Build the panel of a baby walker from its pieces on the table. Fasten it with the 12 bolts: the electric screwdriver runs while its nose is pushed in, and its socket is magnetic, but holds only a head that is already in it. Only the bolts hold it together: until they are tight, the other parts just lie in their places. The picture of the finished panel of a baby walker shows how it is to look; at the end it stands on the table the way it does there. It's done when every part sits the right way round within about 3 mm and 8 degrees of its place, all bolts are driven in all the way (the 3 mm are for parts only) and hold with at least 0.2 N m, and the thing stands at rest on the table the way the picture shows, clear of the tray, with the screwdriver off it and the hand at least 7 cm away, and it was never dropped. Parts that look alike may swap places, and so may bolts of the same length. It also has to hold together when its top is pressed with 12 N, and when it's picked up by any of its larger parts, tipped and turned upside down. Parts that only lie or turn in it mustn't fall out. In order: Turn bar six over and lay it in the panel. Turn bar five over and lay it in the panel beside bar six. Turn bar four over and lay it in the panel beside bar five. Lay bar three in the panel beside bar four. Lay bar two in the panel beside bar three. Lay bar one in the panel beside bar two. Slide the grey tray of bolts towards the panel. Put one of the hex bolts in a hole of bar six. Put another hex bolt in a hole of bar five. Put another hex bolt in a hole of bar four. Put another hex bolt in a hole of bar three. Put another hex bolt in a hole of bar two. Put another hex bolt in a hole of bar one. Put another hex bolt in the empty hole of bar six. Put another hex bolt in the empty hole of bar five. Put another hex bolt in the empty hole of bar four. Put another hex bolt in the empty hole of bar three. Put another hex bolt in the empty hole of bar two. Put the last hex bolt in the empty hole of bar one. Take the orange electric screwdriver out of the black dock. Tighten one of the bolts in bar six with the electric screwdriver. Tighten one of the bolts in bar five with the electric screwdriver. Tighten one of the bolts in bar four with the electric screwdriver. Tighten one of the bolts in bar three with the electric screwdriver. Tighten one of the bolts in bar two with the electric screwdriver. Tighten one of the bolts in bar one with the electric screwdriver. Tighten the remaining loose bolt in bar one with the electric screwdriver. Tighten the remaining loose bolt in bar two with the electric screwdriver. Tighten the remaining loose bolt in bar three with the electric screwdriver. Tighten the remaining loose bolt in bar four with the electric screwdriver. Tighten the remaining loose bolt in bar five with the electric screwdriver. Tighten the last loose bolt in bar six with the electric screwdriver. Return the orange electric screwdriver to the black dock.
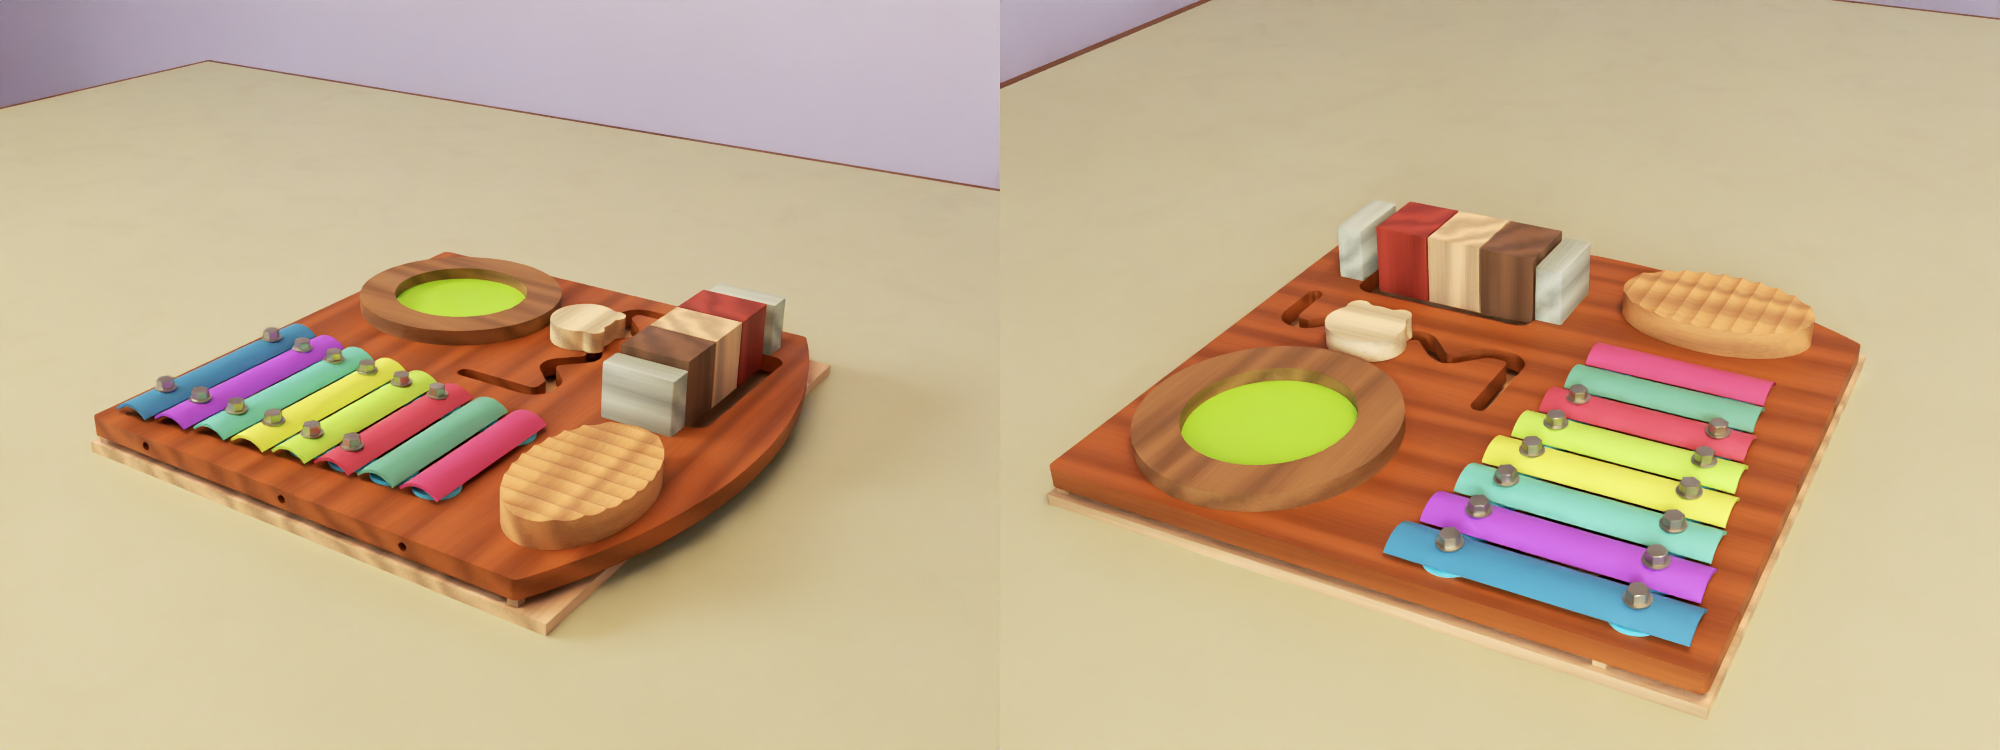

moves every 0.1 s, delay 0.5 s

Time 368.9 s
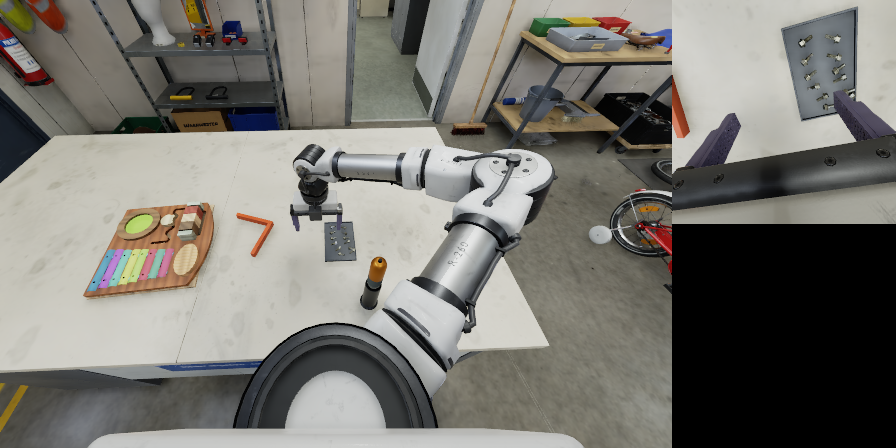C552 R484646363501600500600499503108e556563317 E500552

B495542501
B494544501
B494545500
B494545500
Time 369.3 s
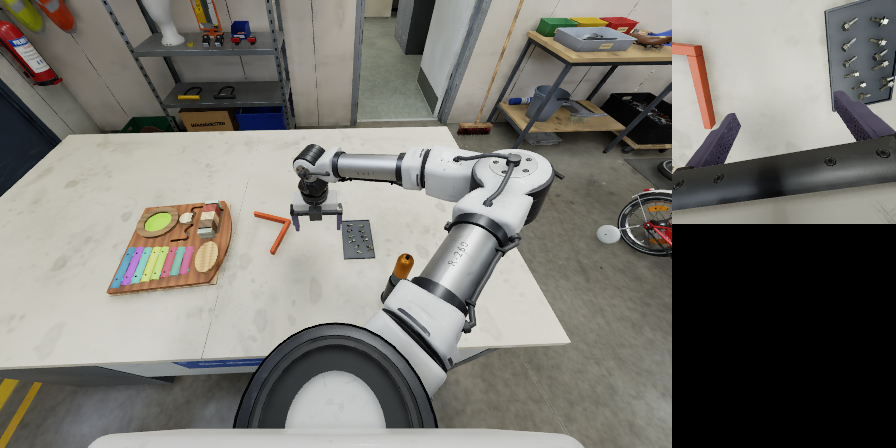C552 R484646363501600500600499503108e556563317 E500552

B494546500
B494547501
B494547500
B494547500
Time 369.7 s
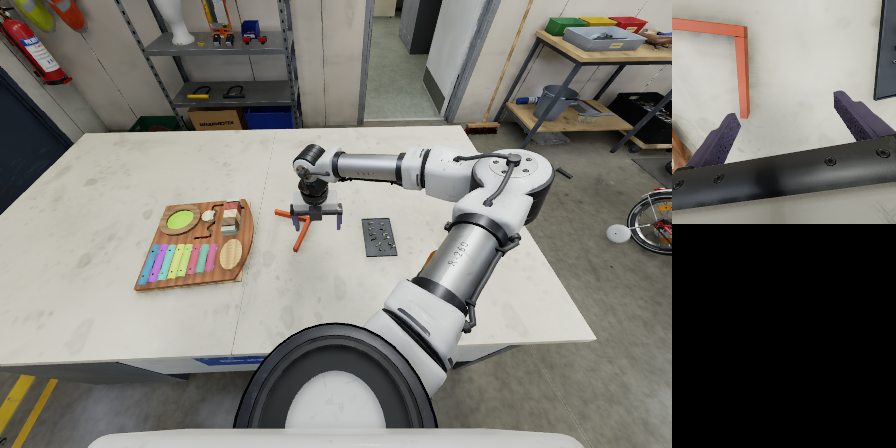C552 R484646363501600500600499503108e555563317 E500552

B493547500
B493547501
B494547501
B494546500
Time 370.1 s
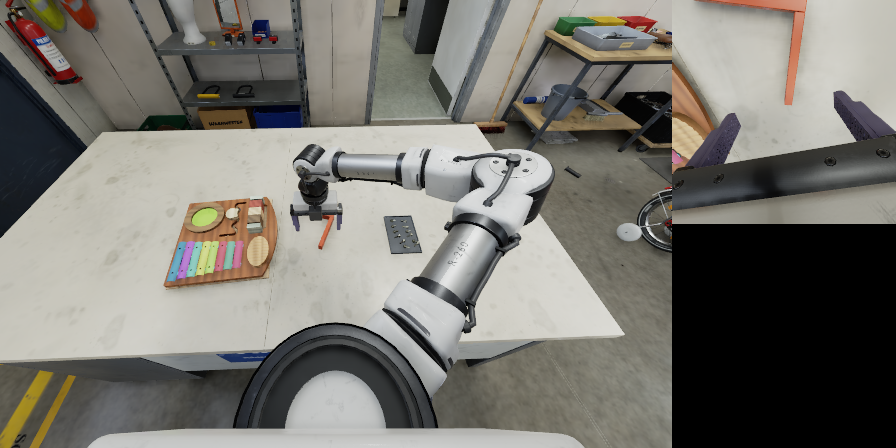C552 R484646363501600500600499503108e555563317 E500552

B494545500
B494544500
B494543501
B495542500
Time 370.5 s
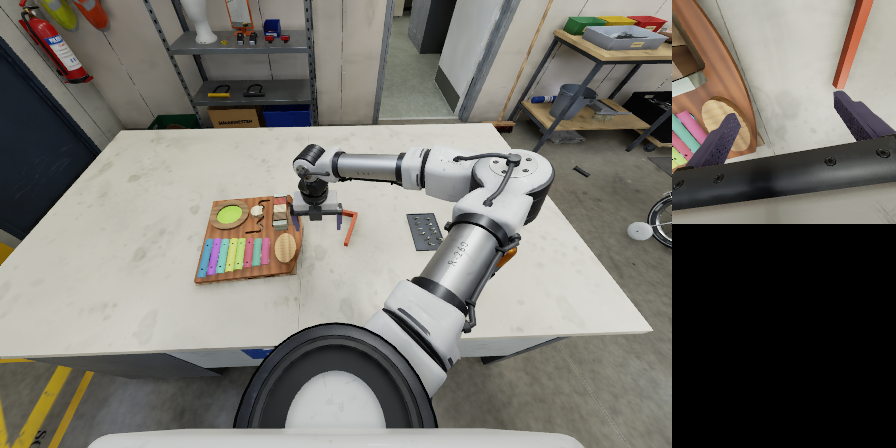C552 R484646363501600500600499503108e555563317 E500552

B495540500
B495538500
B495536501
B495534501
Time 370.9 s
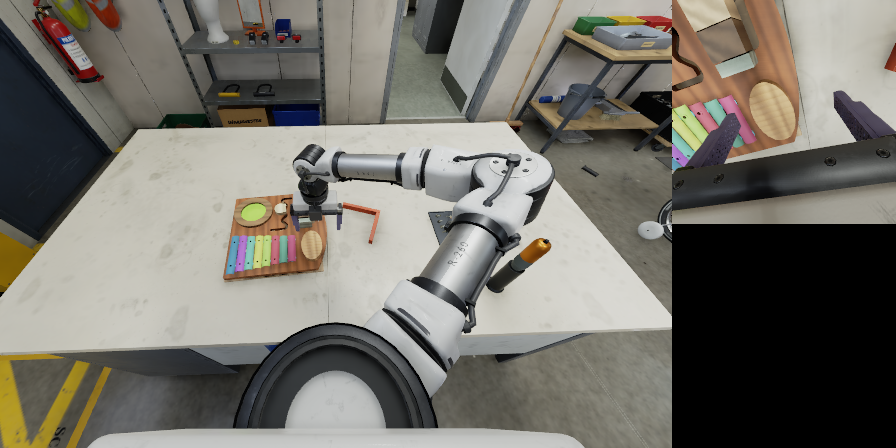C552 R484646363501600500600499503108e555563317 E500552

B496532500
B496530500
B496527500
B497524500
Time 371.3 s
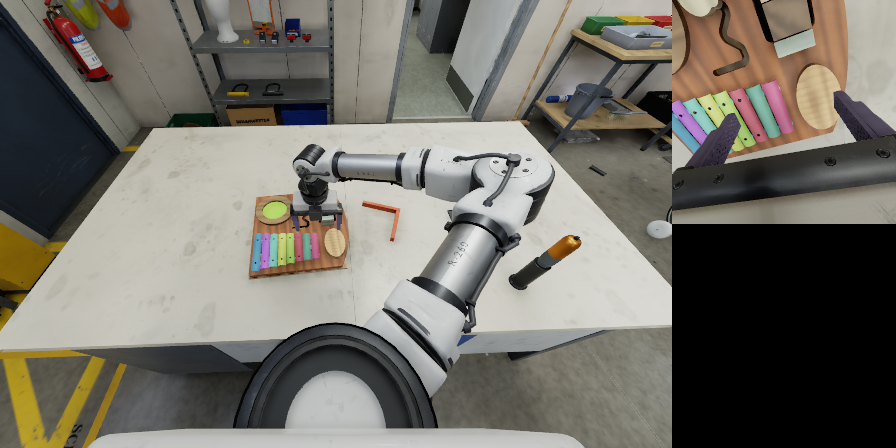C552 R484646363501600500600499503108e556563317 E500552

B497522500
B498519500
B498516500
B498513500
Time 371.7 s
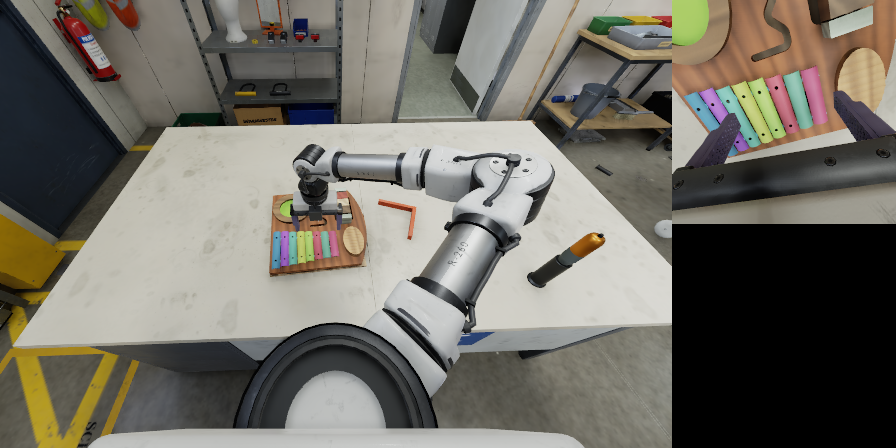C552 R484646363501600500600499503108e556563317 E500552

B498510500
B499507500
B500504500
hold
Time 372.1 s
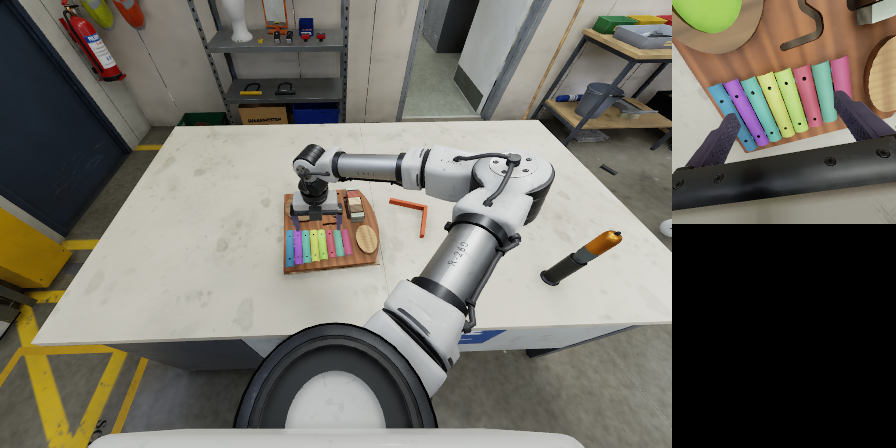C552 R484646363501600500600499503108e557563317 E500552

hold
hold
hold
hold
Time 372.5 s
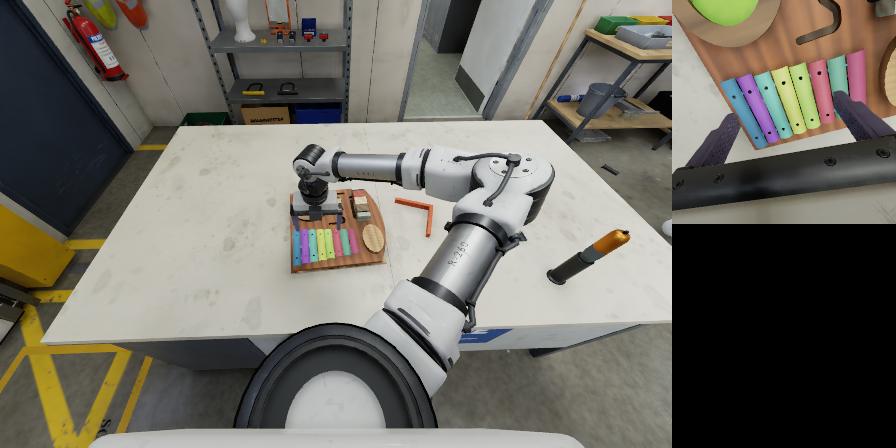C552 R484646363501600500600499503108e558563317 E500552

hold
hold
hold
hold
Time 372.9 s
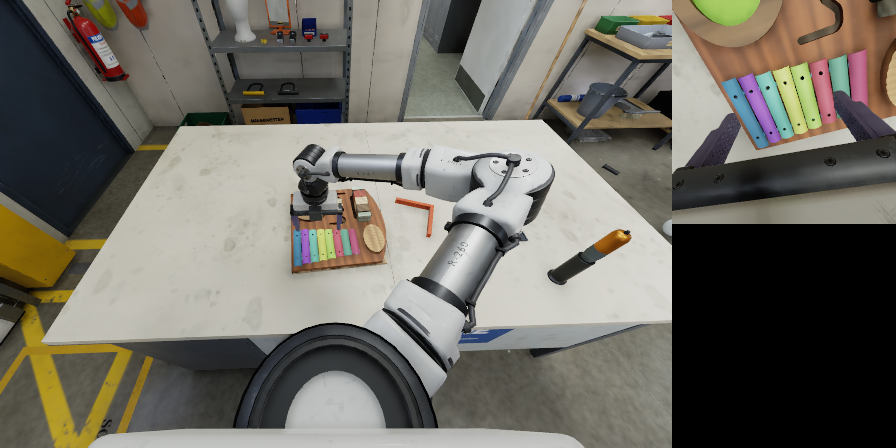C552 R484646363501600500600499503108e558563317 E500552

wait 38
R506500501501501499500
R515501502503503498500
R528502504505506497500
R540503506508509496500
R548503507509511494500
R552501508510512493460
R554500508511512493460
R555501507511512494460
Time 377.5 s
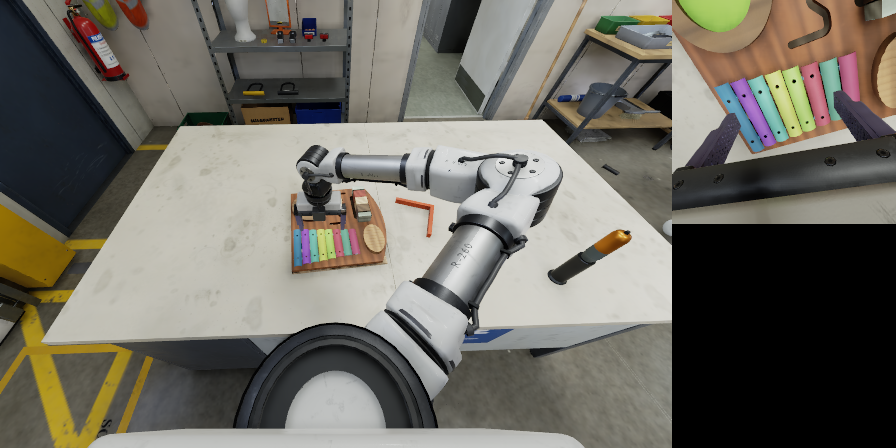C552 R490647364504600504600496498108e560561314 E500552

R555503506511513494500
R555503507511513493460
R555502508511512493460
R555501507511512493460
